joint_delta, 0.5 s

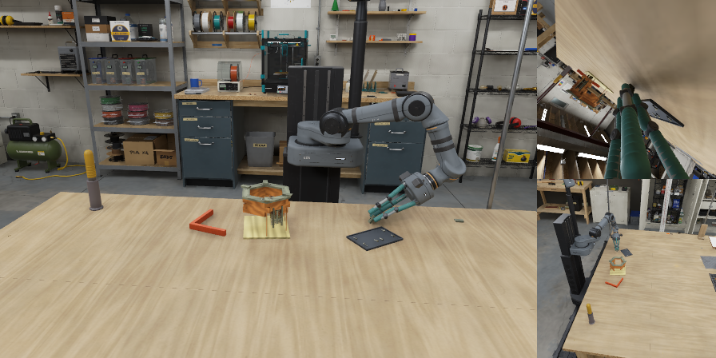R joints -31 -38 66 90 -59 95 -132, 403 210 30, 20 -83 -52, -12 50 -85, 20. Torso joints 679. Base. Camera 1678 -31 595, -94 -9 -33, -10 100 0

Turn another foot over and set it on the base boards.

R616407352637634268551496 B500500500
